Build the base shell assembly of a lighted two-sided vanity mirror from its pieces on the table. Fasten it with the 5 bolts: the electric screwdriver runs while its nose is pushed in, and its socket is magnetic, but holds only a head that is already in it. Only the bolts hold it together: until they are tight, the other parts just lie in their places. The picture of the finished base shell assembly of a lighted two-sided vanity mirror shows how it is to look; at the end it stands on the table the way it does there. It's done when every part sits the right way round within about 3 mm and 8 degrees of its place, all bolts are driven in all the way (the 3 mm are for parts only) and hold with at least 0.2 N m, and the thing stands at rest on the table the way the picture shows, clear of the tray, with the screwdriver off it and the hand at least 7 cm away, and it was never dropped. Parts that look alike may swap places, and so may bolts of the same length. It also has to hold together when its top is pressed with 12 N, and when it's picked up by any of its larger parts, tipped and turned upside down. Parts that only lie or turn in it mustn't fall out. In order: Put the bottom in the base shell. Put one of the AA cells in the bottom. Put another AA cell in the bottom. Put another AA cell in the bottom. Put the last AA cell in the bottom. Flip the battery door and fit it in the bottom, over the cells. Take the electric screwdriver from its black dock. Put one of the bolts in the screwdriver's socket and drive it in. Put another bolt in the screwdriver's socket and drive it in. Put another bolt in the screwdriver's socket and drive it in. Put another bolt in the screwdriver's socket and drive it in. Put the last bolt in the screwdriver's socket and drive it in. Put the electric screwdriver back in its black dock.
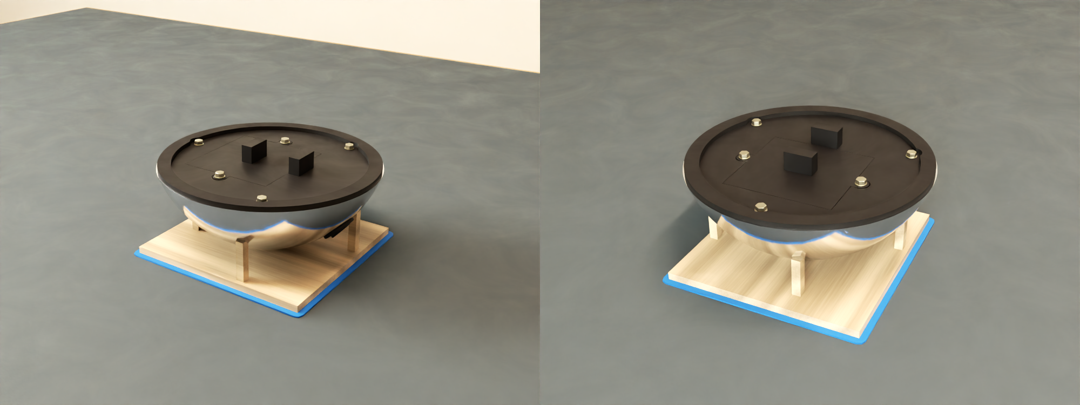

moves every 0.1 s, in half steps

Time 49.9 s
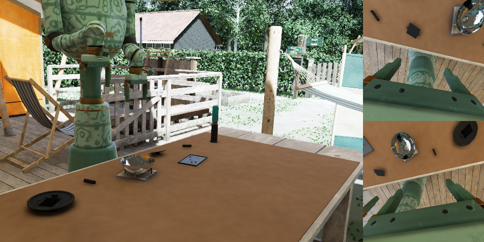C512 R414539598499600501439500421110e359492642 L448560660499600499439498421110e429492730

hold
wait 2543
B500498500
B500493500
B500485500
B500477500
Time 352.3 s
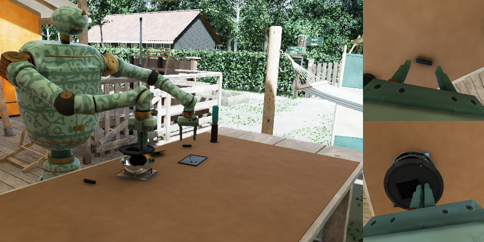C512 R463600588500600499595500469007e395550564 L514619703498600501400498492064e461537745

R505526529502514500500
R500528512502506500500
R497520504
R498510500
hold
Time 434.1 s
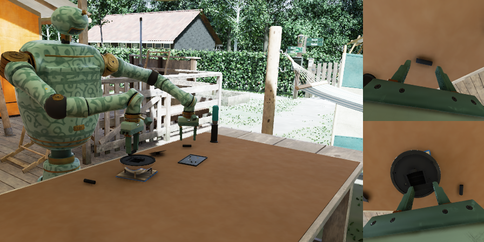C512 R453604592498600501463500407047e389552556 L514619703498600501400498492064e461537745

R531528523
R512530510500498498500
R504524503
R498514500
hold
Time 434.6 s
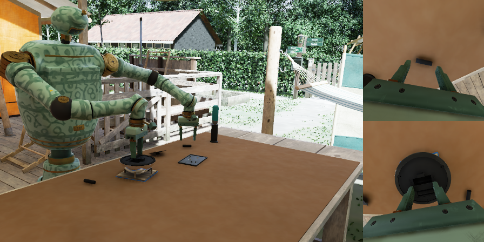C512 R456610595499600501465500407047e391554562 L514619703498600501400498492064e461537745

hold
hold
hold
hold
hold
hold
R500498500
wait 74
R500500500507500497500
R500502500515500492500
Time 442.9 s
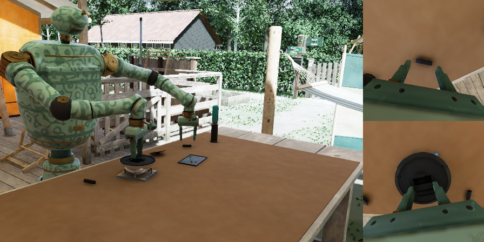C512 R456610595499600502465502407047e391554562 L514619703498600501400498492064e461537745

R500506500519500493500
R500506502517500495500
R500508502
R498506500
R498504498
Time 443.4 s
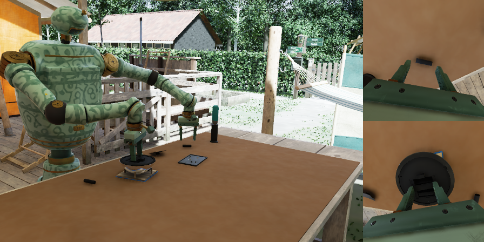C512 R456612595503599513465514407047e387558560 L514619703498600501400498492064e461537745

R498502498498500500500
R498502498494500501500
R500502500489500502500
R500504500489500504500
R500506500491498505500
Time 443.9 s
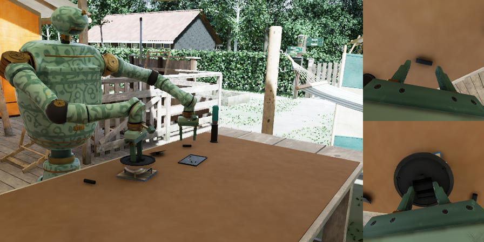C512 R456613594501600507465508407047e389557561 L514619703498600501400498492064e461537745

R500506500493500503500
R500506500494500501500
hold
hold
hold
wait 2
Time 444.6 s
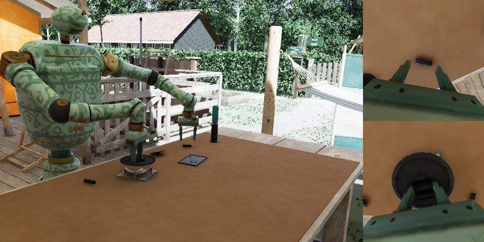C512 R456614594500600504465503406047e390556563 L514619703498600501400498492064e461537745

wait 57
R500500500500500500514
R500500500500500500505
hold
hold
R498498500 L498500500500500500503
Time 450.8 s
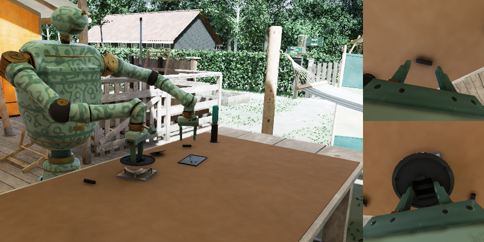C512 R456614594500600504465503406052e390556563 L514619703498600501400498492064e461537745

R498490500 L498504500
R498478500 L498512502500500500492
R497462495 L498518502
R493452491 L498524502500500500495
R482450475 L498524502
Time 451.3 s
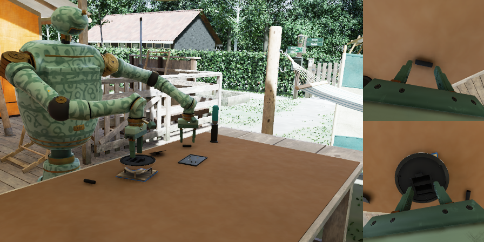C512 R456607593500600503465503406052e390553560 L514623703498600501400498492057e461539744

R467458456498500502500 L498520502
R452466437 L498512502
R441474427 L498506500
R438476421e438494433 L500502500
R436478418 L500500500500500500473
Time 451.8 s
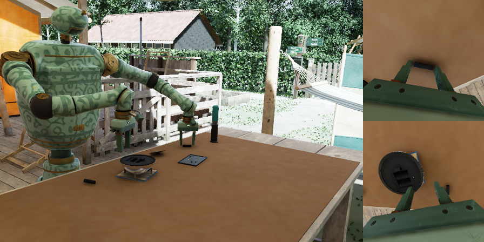C512 R444598578500600502465502406052e379550544 L513626703498600501400498492057e461541744

R438480421500500502500
R440482421
R440484419
R440486419500500502500e429490462
R441488417498500502500
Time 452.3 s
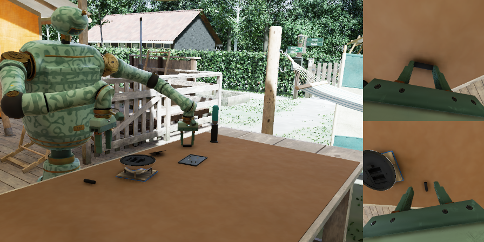C512 R428594557500600502465502406052e360547531 L513626703498600501400498492047e461541744

R440490419
R440492421
R440492421e433492479
R442494423498500502500
R449496431
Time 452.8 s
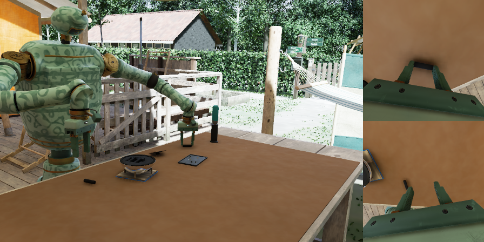C512 R413592536500600501465501406052e342544524 L513626703498600501400498492047e461541744

R462498447
R473498465
R487498484
hold
hold
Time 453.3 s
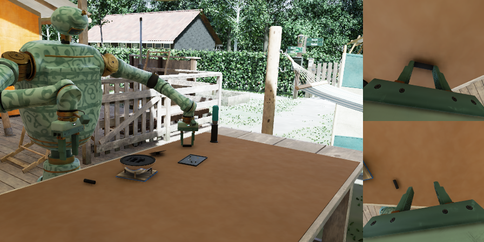C512 R407591528499600500465500406052e335543523 L513626703498600501400498492047e461541744

hold
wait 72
L498488500
L498474500
L498458498
L495448493500498500500
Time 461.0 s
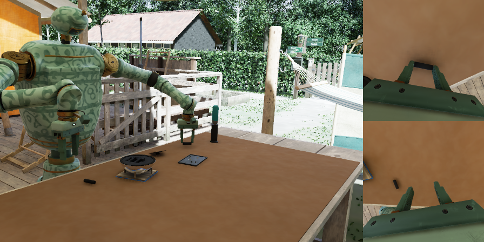C512 R407591528499600500465500406052e335543523 L513622703498600501400498492047e461538745

L486448475500492500500
L477454456500486500500
L471466432500482500500
L465476417498478502500
L460482410500474502500
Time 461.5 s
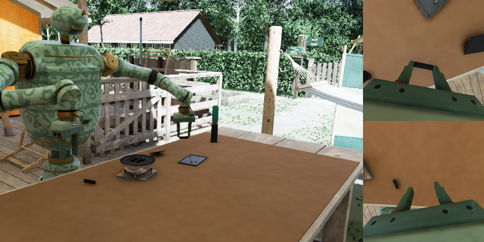C512 R407591528499600500465500406052e335543523 L507611690498600500402499479047e462536744

L458484410500474500500
L457484406500474500500
L455484405500474500500
L455484405500472502500
L457486408500472502500
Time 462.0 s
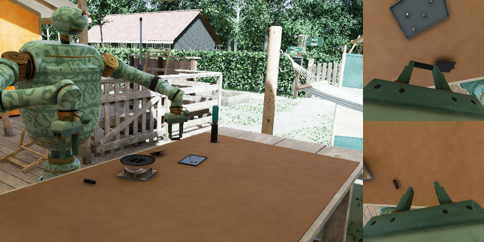C512 R407591528499600500465500406052e335543523 L496607666498600500410498456047e467546733

L457488408498474500500
L453488405498474500500
L453490407500474500500
L456490410500472500500
L457492408500472500500
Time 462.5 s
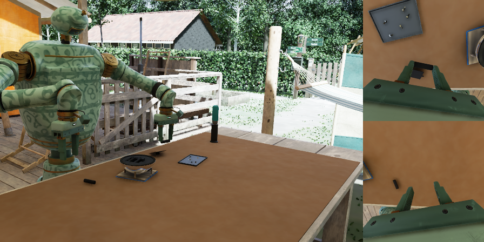C512 R407591528499600500465500406052e335543523 L485605641498600499424498436047e473552714

L457492408498474502500
L455492407498474502500
L455490407500472500500
L456490410500474500500e499506409
L456492410498474500500
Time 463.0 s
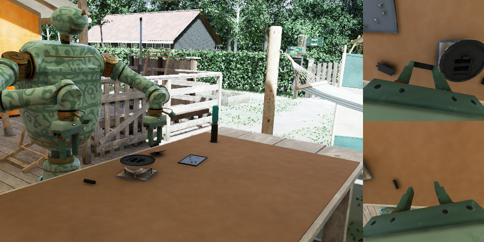C512 R407591528499600500465500406052e335543523 L473603617498600499441498419047e475554690

L454494409498474500500
L454496409498474500500
L459502418498476500500
L463508429498478500500e473506431
L474520451498486500500
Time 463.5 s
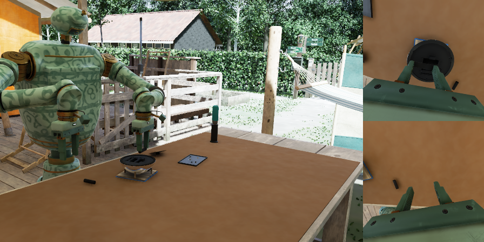C512 R407591528499600500465500406052e335543523 L462603596498600499461498408047e470554668

L487528471498492500500
L494528489
L496522497
hold
L500504502
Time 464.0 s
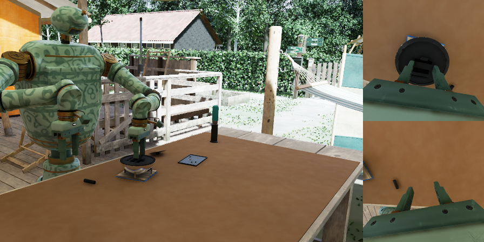C512 R407591528499600500465500406052e335543523 L460609592498600498464497407047e466557665

hold
hold
hold
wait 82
L502500502491500503500
L504502503483500505500
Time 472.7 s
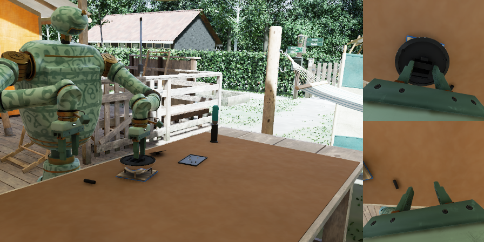C512 R407591528499600500465500406052e335543523 L461609592498600496464495407047e467558666

L504506503481500507500
L504506501485500506500
L502506500
L500506502
L500504502502500500500
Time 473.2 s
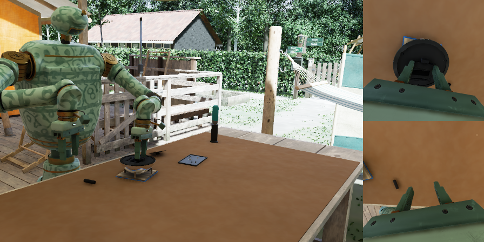C512 R407591528499600500465500406052e335543523 L461611592494599485465484408047e467561672

L500502502504500499500
L500502502507500497500
L498504502509500495500
L500504502509500495500
L500506502509500497500
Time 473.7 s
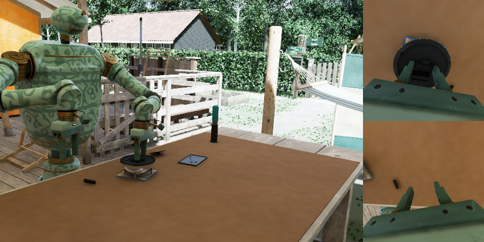C512 R407591528499600500465500406052e335543523 L461612592496600491464491407047e466560669

L500508502509500497500
L500506502507500497500
hold
hold
L500500502
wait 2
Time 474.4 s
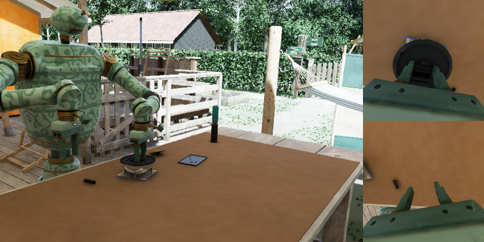C512 R407591528499600500465500406052e335543523 L461613592498600495464495407047e466560667

hold
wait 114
L500500502500500500514
L500500502500500500505
hold
hold
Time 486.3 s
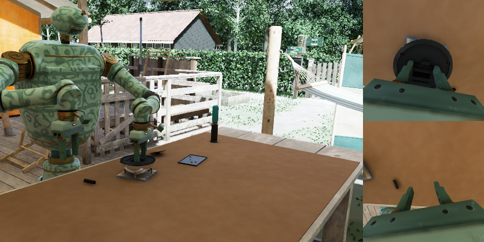C512 R407591528499600500465500406052e335543523 L461613592498600496464495407052e466560667

R501500504500496500500 L500494500
R502502512500486500500 L500486500
R504506527500470500500 L501472504
R505512541500454500500 L502460511500502500500
R507516554500442500500e516528511 L506456525502506500500
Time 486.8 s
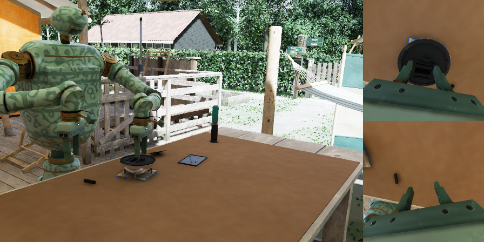C512 R408593534499600500489500401052e337544524 L462607594498600495463495407052e468557668

R508520560500434500500 L511462544502512500500
R508526562500430500503 L515474565500516500500e522494560
R508528562500432500500 L520486584500522500500
R508530562500432500510 L523494595502524500500
R508532562500432500500 L522500597502524498500
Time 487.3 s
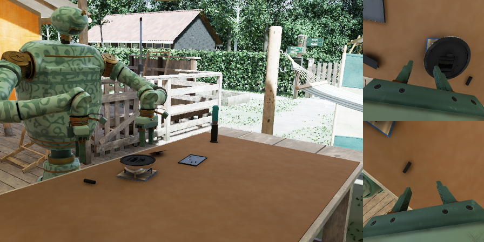C512 R410601550499600499550500413064e341553528 L467602613498600496448496415052e473555684

R508534560500432500500e522542526 L522502597502524498518
R508536560500432500500 L524504597502526500500
R507540556500436500500 L528506598502526500534e492496594
R506546548500446500500 L535508597502526500500
R504548535500460500500 L537512595502526500500
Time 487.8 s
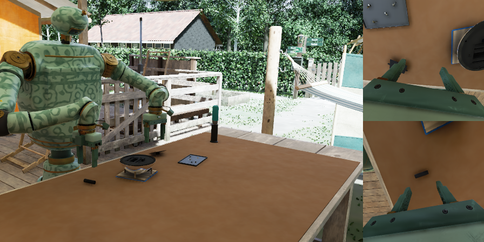C512 R412612563499600499588501453064e346564535 L474603638498600497430497429088e473553710

R501546520500476498500 L536516591502524500500
R500540510498488498500 L526518587502522498500
R499532504 L510520585502520498500
R500518502500500500500 L498526571502514498500
R500506500 L492534549502510500500
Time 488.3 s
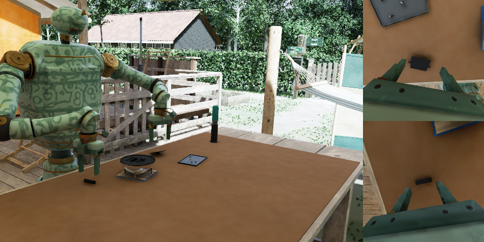C512 R412620565499600499592500460064e346569540 L478609658498600499418498442088e468548730

L493534527
L498528512
L500520502
hold
hold
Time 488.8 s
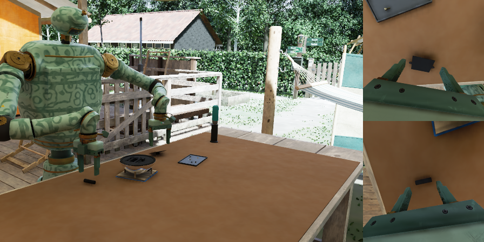C512 R412620565499600499592500460064e346569540 L478615661498600499418498443088e466549732

hold
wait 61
R500500500500500500503
R500506502
R500512502500500500492
R502520502
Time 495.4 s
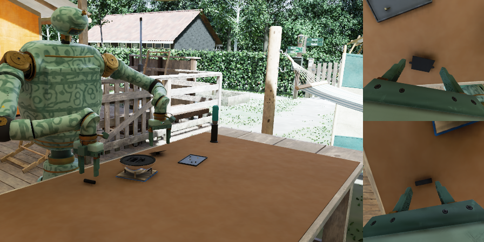C512 R412622565499600499592500460059e346570540 L478615661498600499418498443088e466549732

R504524503
R501524504
R500520502500500500497e493514515
R498514502
R498508500 L498500502
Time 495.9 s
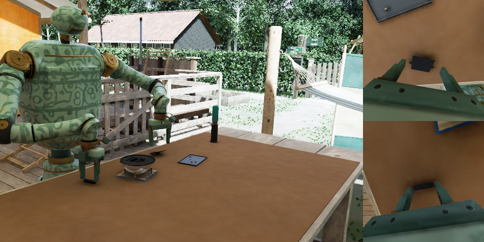C512 R412627565499600499592501460056e345573544 L478615661498600499418498443088e466549732

hold
R500502500
R500500502498500500474
hold
hold
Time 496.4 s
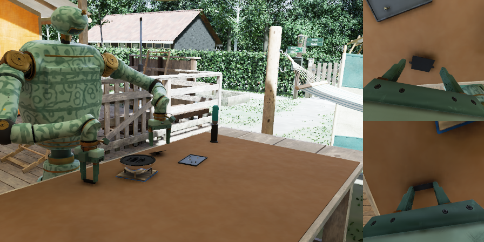C512 R412627566499600498592500460047e345573544 L477615661498600499418498443088e465549732

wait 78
R500494500
R500484498
R500468498
R500452500
R502440502500498500500
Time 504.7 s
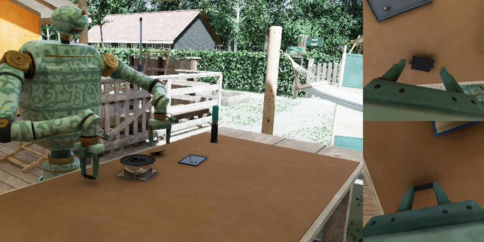C512 R413621565499600498592500460047e346571542 L477615661498600499418498443088e465549732

R505438507502492500500
R516444515502480500500
R529452523500466500500
R541464533500452500500
R548472538500440500500e563498525
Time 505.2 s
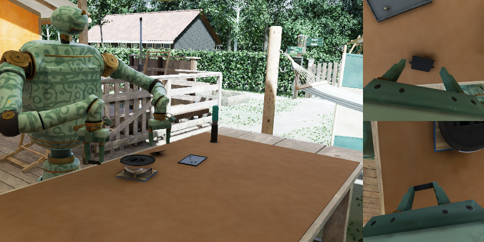C512 R418608570500600499598500482047e355564539 L477615661498600499418498443088e465549732

R554478541500434500500
R556480542500434500500 L500498500
R554482539500434500500
R554484539500434498500
R556488542500434498500e552506551
